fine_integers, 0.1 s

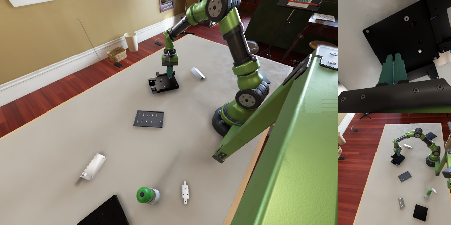R 444 -52 57, -11 12 -99, 74 68 0, 5. Camera 28 444 537, 38 -45 -81, -76 -65 0
44393,-5186,5734,-12010,-27365,-998,467

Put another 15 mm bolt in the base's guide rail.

44252,-5039,5750,-12339,-28132,-558,0
